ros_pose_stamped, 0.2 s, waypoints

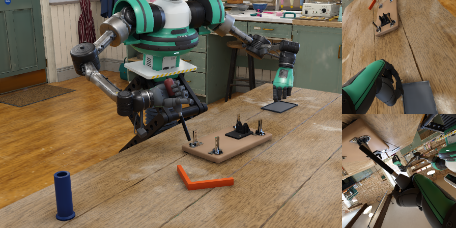R 554 -327 199, 74 61 28, -55 79 -27, 0, tips 35 63 103, 20 37 70, 5 35 70, -9 31 65, -22 29 64. L 476 215 55, -19 21 -96, -46 85 27, 0, tips 18 -41 105, 19 -54 107, 7 -44 67, -10 -42 60, -21 -41 54. Base. Camera 1612 -1290 594, -73 60 -31, 64 77 -1
right_pose: {position: {x: 0.5542, y: -0.3265, z: 0.1989}, orientation: {x: -0.280, y: 0.530, z: 0.160, w: 0.784}}
right_gripper: {position: 0.0000}
right_thumb: {thumb_x: 0.0353, thumb_y: 0.0634, thumb_z: 0.1026}
right_index: {index_x: 0.0196, index_y: 0.0367, index_z: 0.0697}
right_middle: {middle_x: 0.0054, middle_y: 0.0354, middle_z: 0.0695}
right_ring: {ring_x: -0.0091, ring_y: 0.0307, ring_z: 0.0652}
right_little: {little_x: -0.0216, little_y: 0.0294, little_z: 0.0635}
left_pose: {position: {x: 0.4758, y: 0.2153, z: 0.0553}, orientation: {x: 0.247, y: -0.959, z: -0.124, w: 0.066}}
left_gripper: {position: 0.0000}
left_thumb: {thumb_x: 0.0178, thumb_y: -0.0409, thumb_z: 0.1051}
left_index: {index_x: 0.0189, index_y: -0.0543, index_z: 0.1069}
left_middle: {middle_x: 0.0065, middle_y: -0.0439, middle_z: 0.0674}
left_ring: {ring_x: -0.0096, ring_y: -0.0419, ring_z: 0.0598}
left_little: {little_x: -0.0212, little_y: -0.0408, little_z: 0.0537}
base: {forward: 0.0000, left: 0.0000, turn_left: 0.000}

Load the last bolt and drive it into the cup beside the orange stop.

right_pose: {position: {x: 0.5536, y: -0.3270, z: 0.2124}, orientation: {x: -0.281, y: 0.532, z: 0.160, w: 0.783}}
right_thumb: {thumb_x: 0.0346, thumb_y: 0.0650, thumb_z: 0.1017}
right_index: {index_x: 0.0199, index_y: 0.0437, index_z: 0.0547}
right_middle: {middle_x: 0.0061, middle_y: 0.0424, middle_z: 0.0565}
right_ring: {ring_x: -0.0109, ring_y: 0.0417, ring_z: 0.0542}
right_little: {little_x: -0.0224, little_y: 0.0395, little_z: 0.0486}
left_pose: {position: {x: 0.4790, y: 0.2065, z: 0.0599}, orientation: {x: 0.328, y: -0.934, z: -0.124, w: 0.064}}
left_thumb: {thumb_x: 0.0179, thumb_y: -0.0426, thumb_z: 0.1040}
left_index: {index_x: 0.0189, index_y: -0.0529, index_z: 0.1064}
left_middle: {middle_x: 0.0065, middle_y: -0.0445, middle_z: 0.0669}
left_ring: {ring_x: -0.0097, ring_y: -0.0419, ring_z: 0.0600}
left_little: {little_x: -0.0218, little_y: -0.0406, little_z: 0.0529}
